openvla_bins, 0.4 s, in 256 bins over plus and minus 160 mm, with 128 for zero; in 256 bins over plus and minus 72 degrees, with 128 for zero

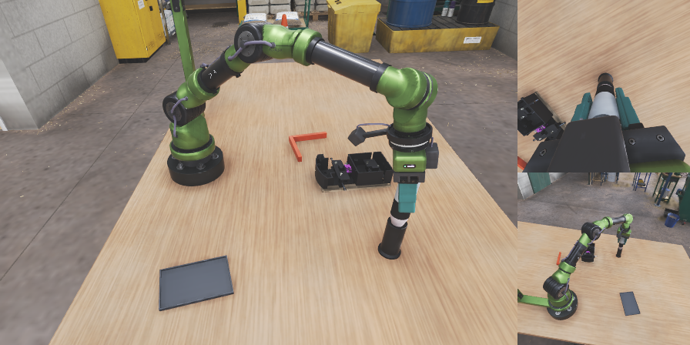R 285 49 616, 22 81 54, -31 58 -75, 40. Camera 579, -5 -80 -60

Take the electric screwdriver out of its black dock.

126 100 108 128 128 128 81
